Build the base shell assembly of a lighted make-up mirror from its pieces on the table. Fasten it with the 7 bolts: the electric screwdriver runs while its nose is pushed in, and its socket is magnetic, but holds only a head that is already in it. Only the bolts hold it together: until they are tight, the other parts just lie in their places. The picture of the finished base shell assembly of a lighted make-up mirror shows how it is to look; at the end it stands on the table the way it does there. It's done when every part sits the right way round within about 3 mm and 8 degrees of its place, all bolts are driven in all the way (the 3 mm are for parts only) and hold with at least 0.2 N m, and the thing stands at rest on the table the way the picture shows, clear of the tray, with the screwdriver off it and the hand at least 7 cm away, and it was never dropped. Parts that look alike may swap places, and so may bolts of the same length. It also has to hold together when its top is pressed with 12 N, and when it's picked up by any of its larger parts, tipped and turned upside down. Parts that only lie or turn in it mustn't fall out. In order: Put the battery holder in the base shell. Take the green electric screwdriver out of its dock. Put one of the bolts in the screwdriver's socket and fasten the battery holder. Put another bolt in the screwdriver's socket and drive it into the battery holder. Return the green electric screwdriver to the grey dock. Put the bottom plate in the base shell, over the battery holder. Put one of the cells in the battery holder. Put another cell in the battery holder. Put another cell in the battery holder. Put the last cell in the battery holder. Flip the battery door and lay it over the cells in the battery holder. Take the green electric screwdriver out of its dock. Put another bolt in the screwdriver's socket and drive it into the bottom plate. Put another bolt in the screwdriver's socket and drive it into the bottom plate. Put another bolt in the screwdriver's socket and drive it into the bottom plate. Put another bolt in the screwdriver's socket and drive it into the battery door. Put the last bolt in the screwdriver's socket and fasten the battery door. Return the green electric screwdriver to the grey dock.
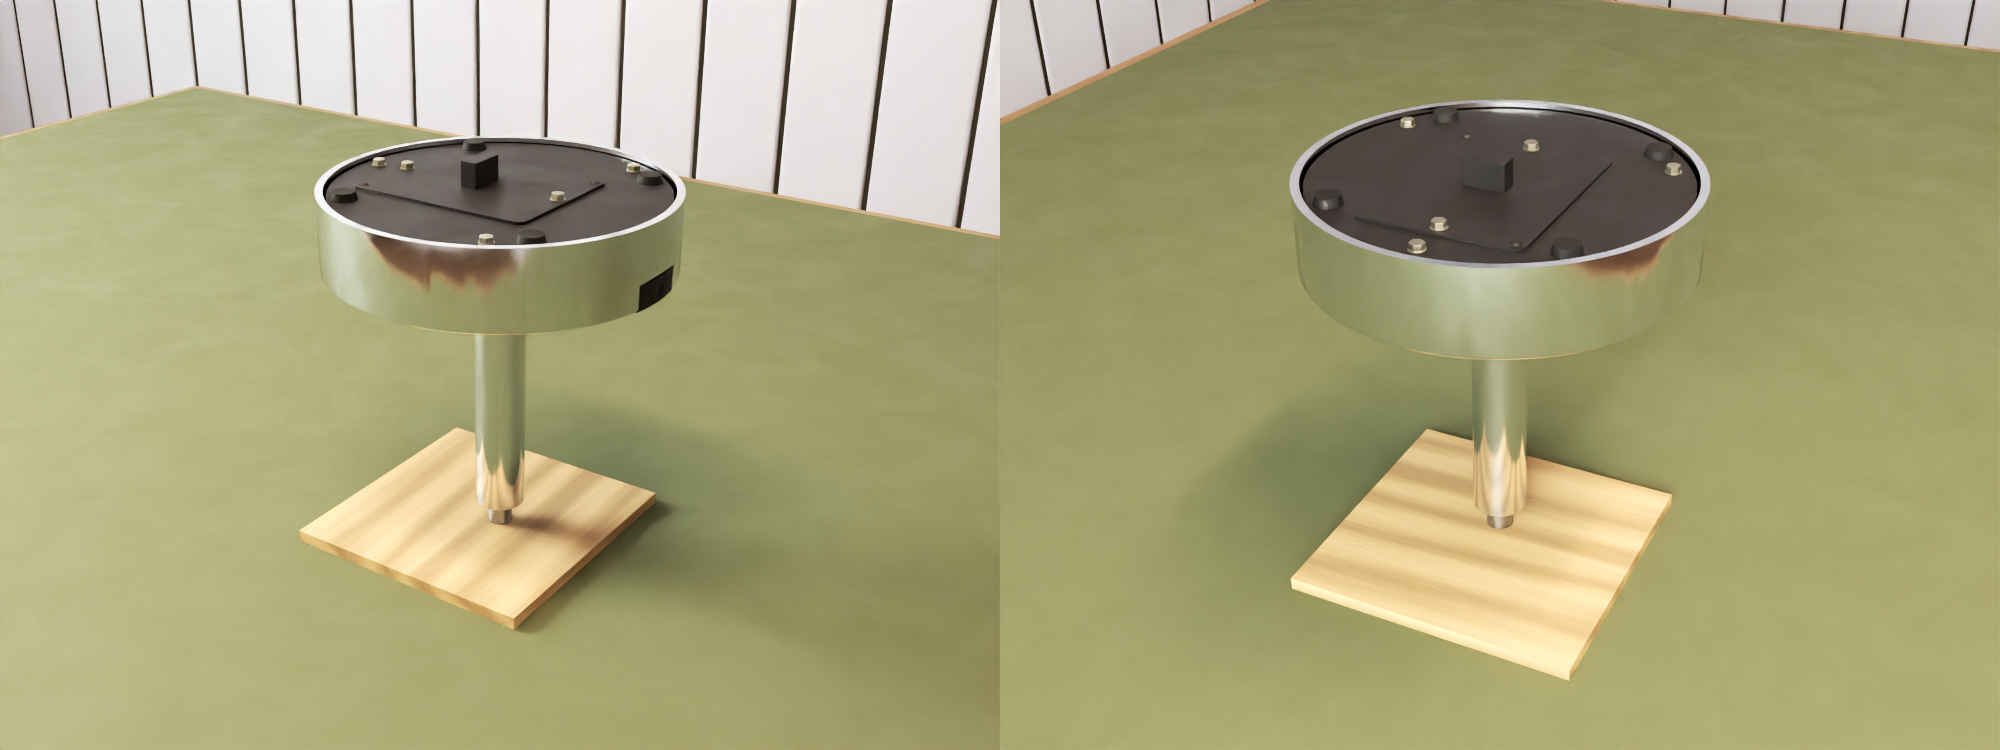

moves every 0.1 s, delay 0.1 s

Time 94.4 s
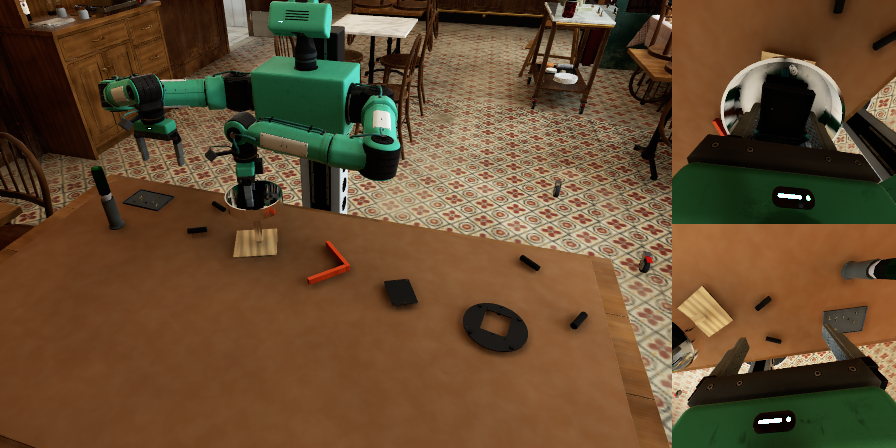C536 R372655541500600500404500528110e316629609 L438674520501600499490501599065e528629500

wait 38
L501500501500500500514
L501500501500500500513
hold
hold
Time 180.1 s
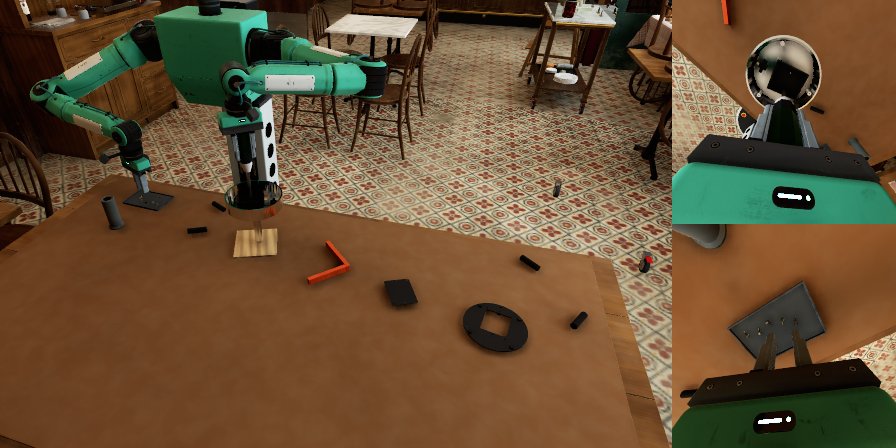C536 R328706582499600500423499563007e248638627 L436643525501600499408500460033e522598560

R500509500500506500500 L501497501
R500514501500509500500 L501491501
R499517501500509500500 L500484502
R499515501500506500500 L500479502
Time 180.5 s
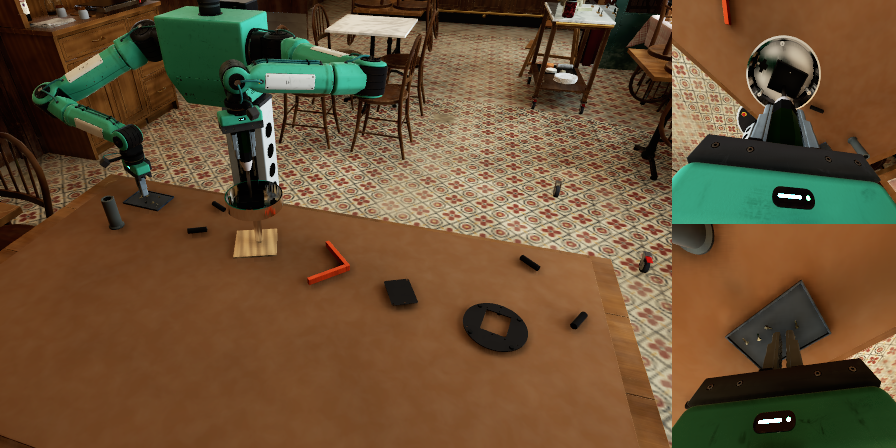C536 R328711582499600500430499571007e249641628 L437640525501600500408500460033e522597560

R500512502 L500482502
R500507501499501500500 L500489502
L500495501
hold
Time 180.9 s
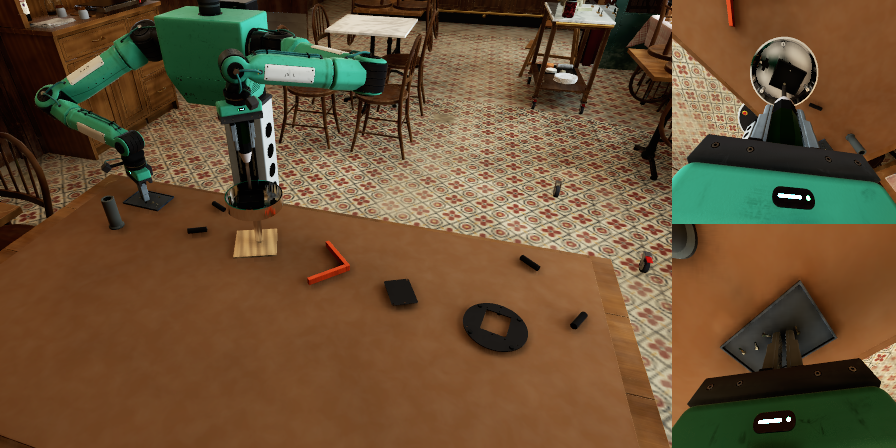C536 R328715582499600500432499573007e250642628 L437635525501600499408500460033e522596560

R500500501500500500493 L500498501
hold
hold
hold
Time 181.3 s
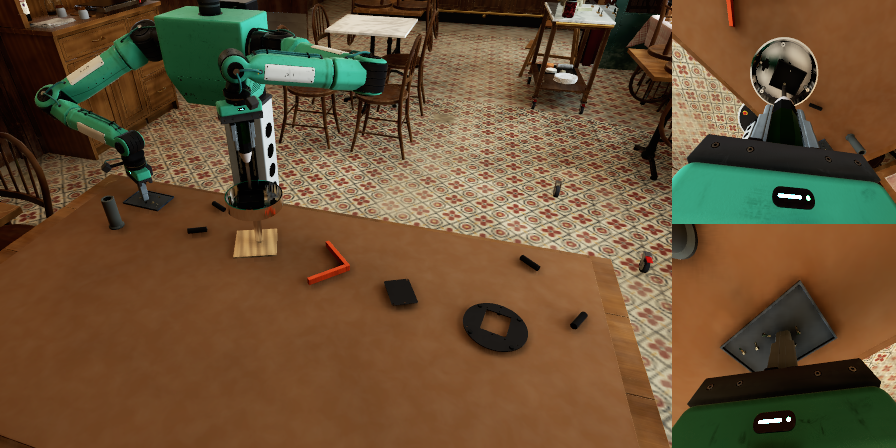C536 R328715582499600500432499573000e250642628 L437635525501600499408500460033e522596560

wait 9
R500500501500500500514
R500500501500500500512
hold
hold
